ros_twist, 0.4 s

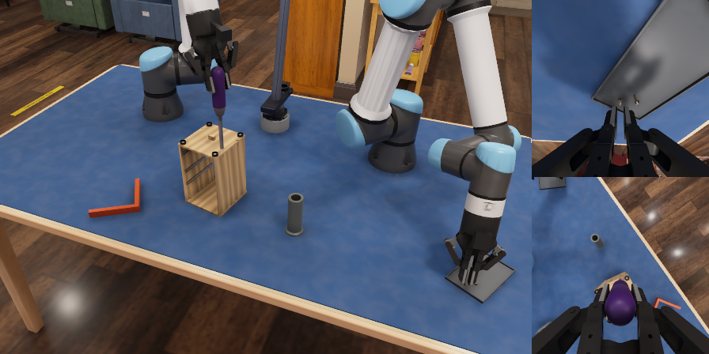R 480 38 387, 20 28 -94, 82 -57 0, 31. L 515 663 39, 34 5 -94, -13 99 0, 9. Camera 1363 506 845, -75 -30 -59, -37 93 0

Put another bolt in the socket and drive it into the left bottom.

right_twist: {linear: {x: 0.000, y: 0.000, z: 0.000}, angular: {x: 0.00, y: 0.00, z: 0.00}}
right_gripper: {position: 0.022}
left_twist: {linear: {x: -0.003, y: -0.001, z: -0.009}, angular: {x: 0.00, y: 0.00, z: 0.08}}
left_gripper: {position: 0.010}
